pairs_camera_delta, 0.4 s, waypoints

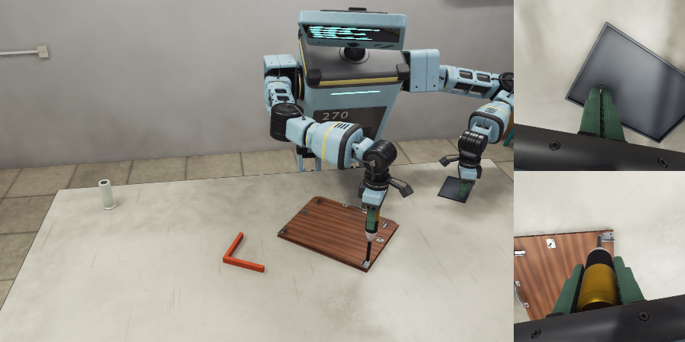R 326 141 1347, 3 86 51, -43 48 -77, 35. L 731 80 1710, 3 85 52, 27 -51 82, 2. Base. Camera 995, -3 -85 -52

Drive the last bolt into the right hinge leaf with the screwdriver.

R: position x=-2 y=-5 z=-3 rotation rx=-0.1 ry=-3.6 rz=-2.3 grip=-10 | L: position x=+0 y=+1 z=+0 grip=-1 | base forward=+0 left=+0 turn_left=+0.0
